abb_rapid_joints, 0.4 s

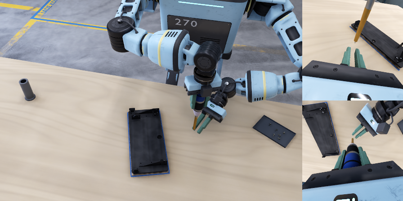R joints 108 3 -84 82 -95 95 53, 475 56 221, 1 0 -100, -44 90 -1, 35. L joints 76 41 -103 120 -19 -55 -91, 454 68 56, 76 -44 -48, -50 -87 1, 14. Torso joints 446. Base. Camera 1185 43 959, -67 -15 -72, -23 97 1
T_ROB_R: MoveAbsJ [108.3,3.0,-84.3,82.4,-94.9,95.0,53.0], vmax, fine, tool0;
T_ROB_R: g_MoveTo 35.2;
T_ROB_L: MoveAbsJ [75.5,41.2,-102.7,119.7,-18.9,-54.6,-90.9], vmax, fine, tool0;
T_ROB_L: g_MoveTo 13.7;
Set_torso [446.2];
Set_base [0.0,0.0,0.0];

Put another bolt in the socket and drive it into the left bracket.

T_ROB_R: MoveAbsJ [108.5,3.2,-84.1,82.1,-94.8,95.2,52.5], vmax, fine, tool0;
T_ROB_R: g_MoveTo 25.2;
T_ROB_L: MoveAbsJ [75.5,41.7,-102.4,120.1,-18.2,-54.5,-90.3], vmax, fine, tool0;
T_ROB_L: g_MoveTo 16.7;
Set_base [0.0,-0.2,0.0];
